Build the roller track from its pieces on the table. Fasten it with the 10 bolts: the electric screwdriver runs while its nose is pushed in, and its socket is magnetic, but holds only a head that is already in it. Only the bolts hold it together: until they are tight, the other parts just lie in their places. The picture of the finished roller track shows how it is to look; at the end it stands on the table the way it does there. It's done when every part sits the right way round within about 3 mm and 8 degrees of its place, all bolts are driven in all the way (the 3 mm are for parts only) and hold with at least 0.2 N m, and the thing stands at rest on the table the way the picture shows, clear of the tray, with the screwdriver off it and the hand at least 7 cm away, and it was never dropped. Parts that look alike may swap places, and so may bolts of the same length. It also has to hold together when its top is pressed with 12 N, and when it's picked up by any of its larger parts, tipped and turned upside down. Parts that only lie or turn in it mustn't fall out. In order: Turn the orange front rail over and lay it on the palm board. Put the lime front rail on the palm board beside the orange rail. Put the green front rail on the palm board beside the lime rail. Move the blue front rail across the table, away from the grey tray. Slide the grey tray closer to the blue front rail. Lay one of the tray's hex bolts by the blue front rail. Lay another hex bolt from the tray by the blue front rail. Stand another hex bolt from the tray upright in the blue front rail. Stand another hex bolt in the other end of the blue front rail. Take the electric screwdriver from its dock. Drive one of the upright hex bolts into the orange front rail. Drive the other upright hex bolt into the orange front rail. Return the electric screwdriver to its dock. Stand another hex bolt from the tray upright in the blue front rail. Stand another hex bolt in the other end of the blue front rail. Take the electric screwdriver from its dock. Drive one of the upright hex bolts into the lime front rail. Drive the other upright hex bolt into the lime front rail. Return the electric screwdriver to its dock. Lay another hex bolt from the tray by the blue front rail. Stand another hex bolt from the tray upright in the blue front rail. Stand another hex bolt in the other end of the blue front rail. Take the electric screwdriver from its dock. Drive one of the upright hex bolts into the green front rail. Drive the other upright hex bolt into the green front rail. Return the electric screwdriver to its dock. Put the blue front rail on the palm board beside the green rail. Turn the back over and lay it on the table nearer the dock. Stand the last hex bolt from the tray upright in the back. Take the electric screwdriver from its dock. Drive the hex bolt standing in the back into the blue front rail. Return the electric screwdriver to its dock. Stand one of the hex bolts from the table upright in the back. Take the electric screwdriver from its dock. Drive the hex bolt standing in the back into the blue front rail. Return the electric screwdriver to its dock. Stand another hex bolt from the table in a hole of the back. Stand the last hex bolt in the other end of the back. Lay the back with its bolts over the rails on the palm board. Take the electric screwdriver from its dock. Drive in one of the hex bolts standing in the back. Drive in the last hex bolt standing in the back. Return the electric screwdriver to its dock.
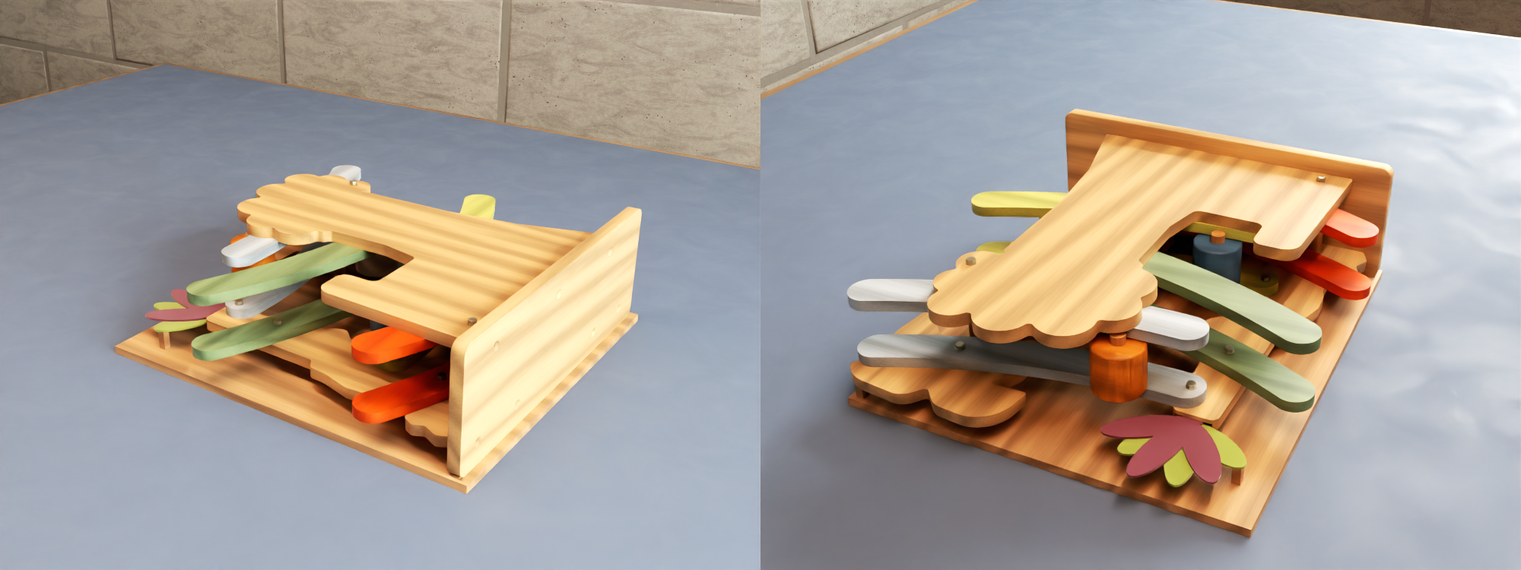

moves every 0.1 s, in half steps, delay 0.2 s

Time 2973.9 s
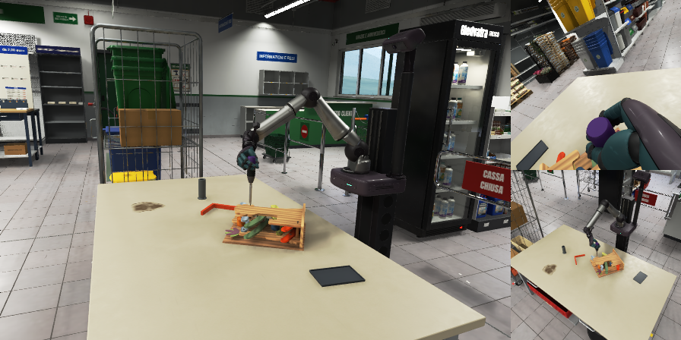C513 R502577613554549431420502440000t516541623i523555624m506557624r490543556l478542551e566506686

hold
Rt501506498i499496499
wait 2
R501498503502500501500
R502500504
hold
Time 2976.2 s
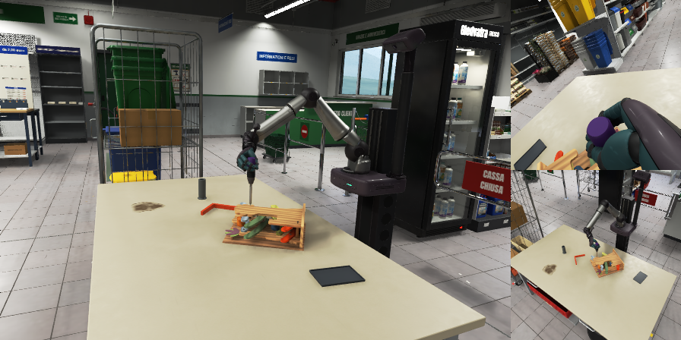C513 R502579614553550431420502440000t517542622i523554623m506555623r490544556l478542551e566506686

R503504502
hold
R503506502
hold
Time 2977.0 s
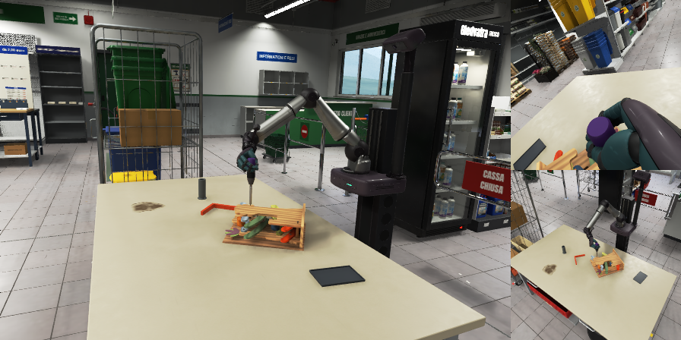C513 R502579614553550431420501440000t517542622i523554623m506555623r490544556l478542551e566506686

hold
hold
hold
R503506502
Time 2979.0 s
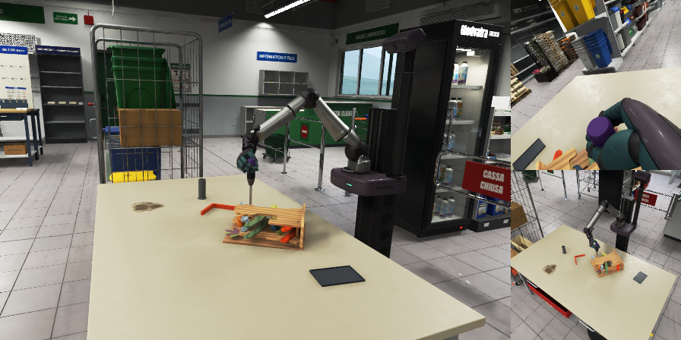C513 R501580613553550431420501440000t516542622i523554623m506555623r490544556l478542551e565507686

hold
hold
hold
R504506501
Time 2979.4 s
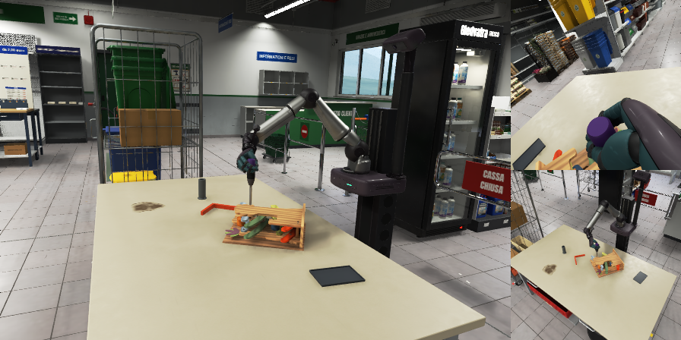C513 R501580614553550431420501440000t516542622i523554623m506555623r490544556l478542551e565507686

hold
hold
R502506501
hold
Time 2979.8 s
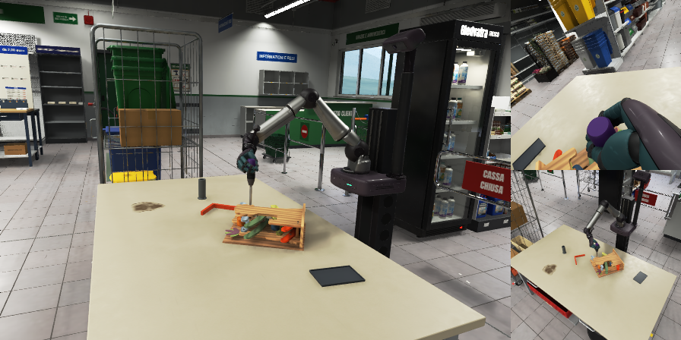C513 R502580614553550431420501440000t516542622i523554623m506555623r490544556l478542551e565507686

hold
R503508502
hold
R504506501
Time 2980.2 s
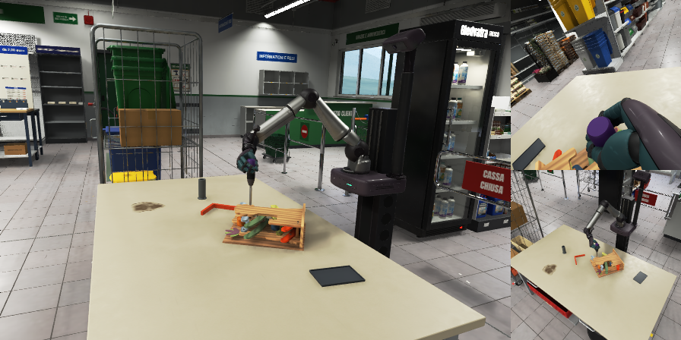C513 R501580614553550431420501440000t516542622i523554623m506555623r490544556l478542551e565507686

hold
R503506499
Rt499517493
hold
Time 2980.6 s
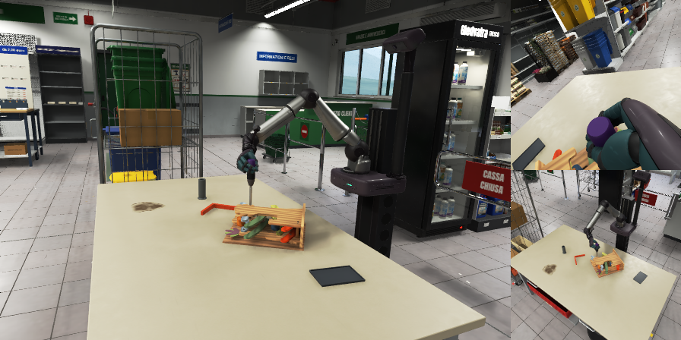C513 R502580614553550431420501440000t516542622i523554623m506555623r490544556l478542551e565507686

R503506502
hold
R503506502
hold
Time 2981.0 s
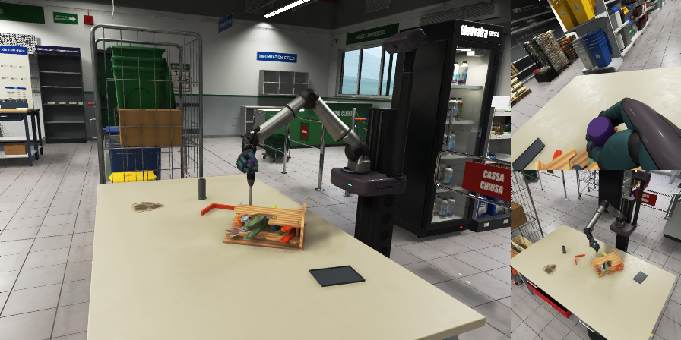C513 R502581613553550431420501440000t516542622i523554623m506555623r490544556l478542551e565507686

hold
hold
hold
hold
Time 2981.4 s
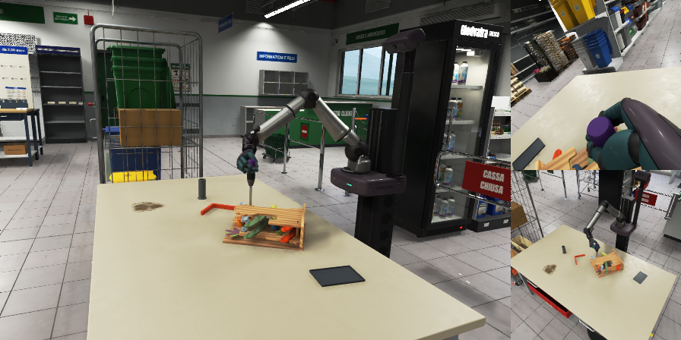C513 R502581614553550432420501439000t516542622i523554623m506555623r490544556l478542551e565507686

Rm500495497
Rt501517493
R504506501
Re478544617
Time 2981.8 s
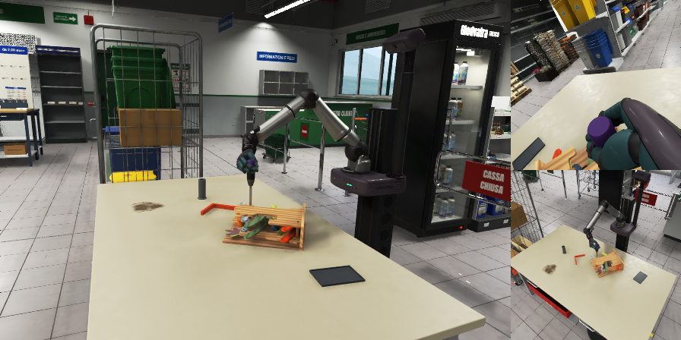C513 R501581614553550432421501439000t516542622i523554623m506554623r490544556l478541551e565507686

Rt500516494m499496498
R501500503t499513495i499495498m499497498
R499496504t498511496i499496499m499498499
R502494501t498510496m500498499
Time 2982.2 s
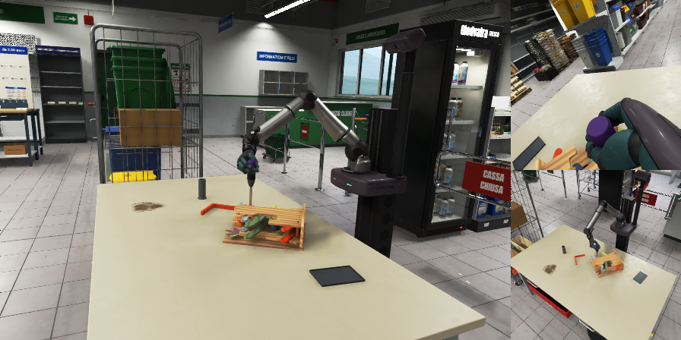C513 R502581613553550432421502439000t517541622i523554623m507554623r490544556l478541551e563511700

R503494502t498509497i499496499m500498499
R503492502t498508498m500499499
R504490501t498507498
R503488499i499496499
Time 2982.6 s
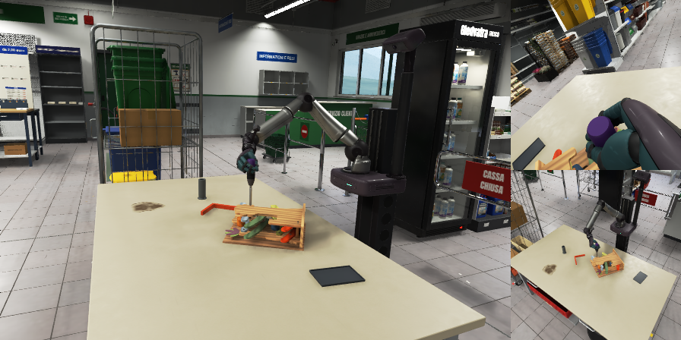C513 R502580614553550432420502439000t516541622i524555624m507555624r490544557l478541551e563512701

R503488499
R500488500i499497499
R502494501
Rt500508497
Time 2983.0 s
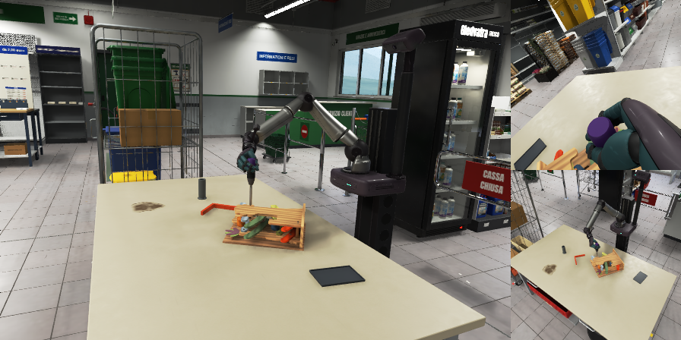C513 R502579614553549431420502440000t515540623i523555624m507555624r490544557l478541551e564511701

hold
hold
hold
hold
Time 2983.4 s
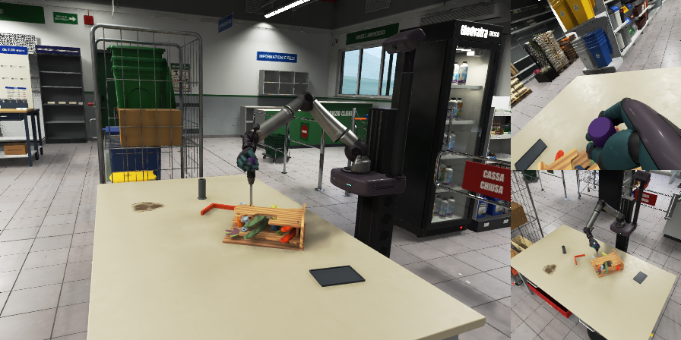C513 R502579614553549431420502440000t515541623i523555624m507555624r490544556l478541551e564511701

hold
hold
Rt501507498
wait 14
Rt501508497
hold
hold
Rt501507498i499496499
hold
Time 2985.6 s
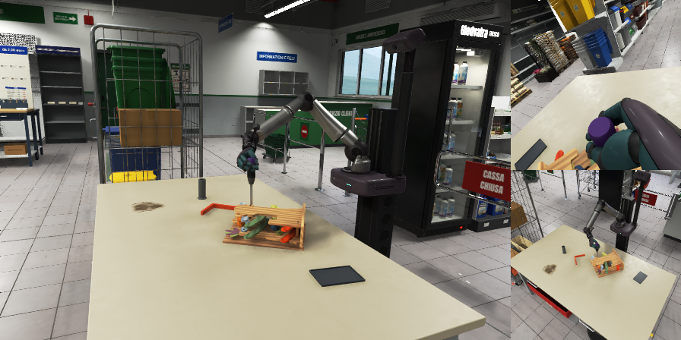C513 R502579614553549431420502440000t516541622i523555624m507555624r490544556l478541551e564511701

hold
hold
hold
hold
hold
hold
hold
hold
hold
hold
hold
hold
hold
Rm500499499
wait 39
Rm499499500
hold
hold
hold
hold
hold
hold
hold
hold
Rm500498499
hold
hold
hold
Rm500499499
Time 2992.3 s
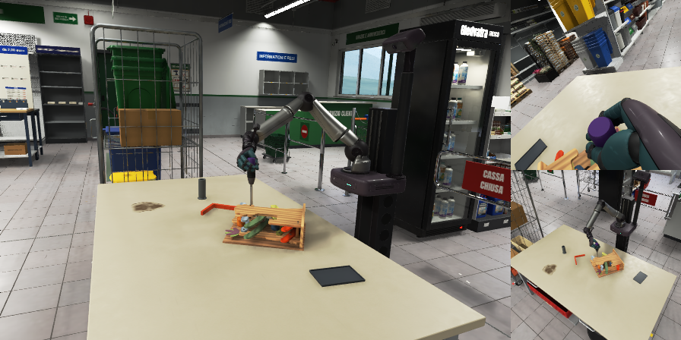C513 R502579614553549431420502440000t516541623i523556624m506556624r490544556l478541551e564511701

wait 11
R504494498500498500500
R507490493500496500500
R517484478498492499500i499495498
R530478462497486498500
R545476443495480497500
R557476428495474497500i500497499
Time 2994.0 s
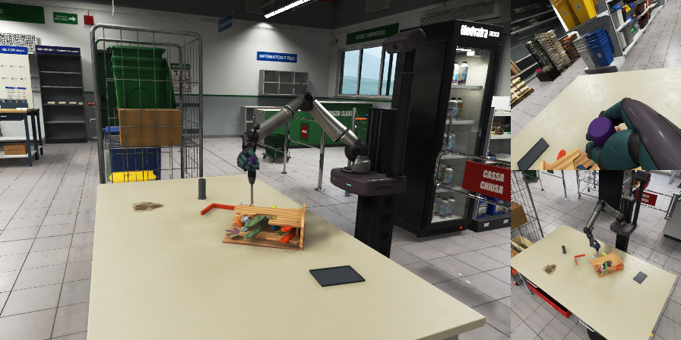C513 R503577611556548433422502437000t516541623i523555624m506556624r490544556l478541551e563511700

R569480414495470497500
R573484407495468497500
R576486406495470497500m500498499
R575484408496472499500
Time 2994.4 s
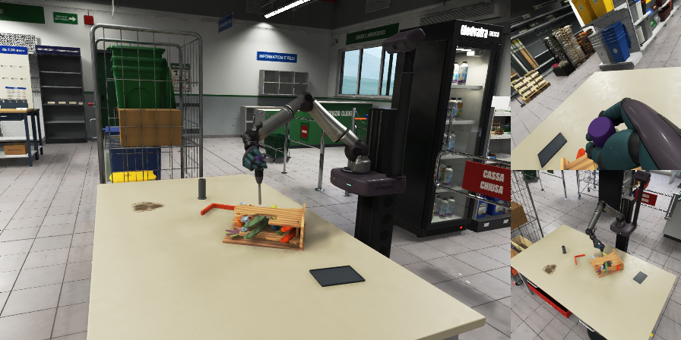C513 R513574599567545441433502426000t516541623i523555624m506556624r490544556l478541551e561512693

R580480414497474501500
R583476418499476502500
R588474421501478503500
R590474421502480504500
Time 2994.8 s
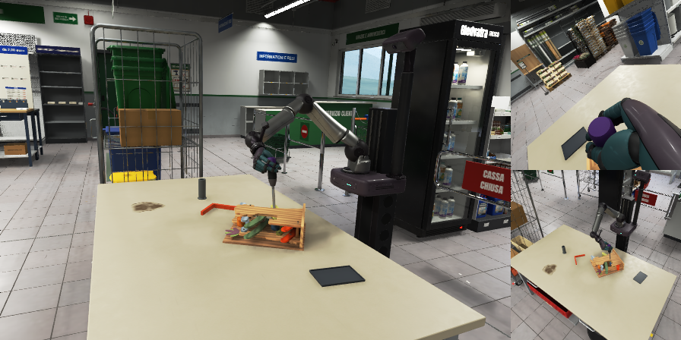C513 R527571583576543452447501415000t516541623i523555624m507556624r490544556l478541551e560513685

R587480426503482507500
R581488436504484508500
R563500451506488506500
R546514466504492505500
